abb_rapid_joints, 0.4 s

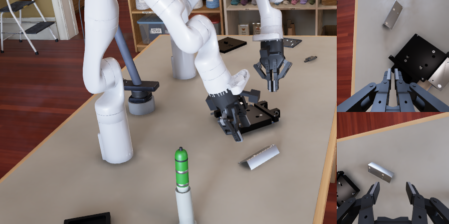R joints -33 21 -24 121 -11 26 13, 475 -355 152, 29 17 -94, -9 -97 -21, 58. L joints -5 45 -49 101 26 29 46, 498 -7 130, 9 -45 -89, -99 7 -13, 7. Camera 810 -1582 851, -36 82 -44, 93 35 -12
T_ROB_R: MoveAbsJ [-33.0,20.8,-24.4,120.9,-10.8,25.6,13.3], vmax, fine, tool0;
T_ROB_R: g_MoveTo 58.4;
T_ROB_L: MoveAbsJ [-4.7,45.4,-49.2,100.6,26.1,28.7,45.7], vmax, fine, tool0;
T_ROB_L: g_MoveTo 6.9;

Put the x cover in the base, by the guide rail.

T_ROB_R: MoveAbsJ [-12.2,17.2,-2.5,113.0,-13.1,40.0,-10.3], vmax, fine, tool0;
T_ROB_L: MoveAbsJ [1.8,53.7,-49.5,94.8,34.6,20.9,54.8], vmax, fine, tool0;
T_ROB_L: g_MoveTo 8.5;
